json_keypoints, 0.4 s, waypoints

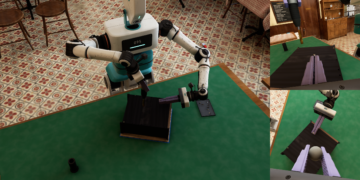R 468 -79 1106, -1 40 -91, 100 1 -1, 33. L 455 34 925, -32 -92 -21, -94 33 0, 2. Base. Camera 1446 -502 2160, -66 24 -71, 36 93 -2
{"right": {"points": [469.3, -127.1, 1216.2, 441.1, -79.0, 1106.7, 494.5, -78.4, 1106.2]}, "left": {"points": [493.4, 145.2, 950.3, 444.6, 37.8, 925.5, 464.9, 30.7, 925.5]}, "base": [0.0, 0.0, 0.000]}

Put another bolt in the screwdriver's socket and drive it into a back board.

{"right": {"points": [455.6, -42.6, 1239.9, 444.8, 6.6, 1130.5, 465.6, 6.8, 1130.6]}, "left": {"points": [493.2, 145.3, 950.3, 445.2, 37.7, 925.5, 464.1, 31.2, 925.5]}, "base": [-0.1, 0.0, 0.000]}
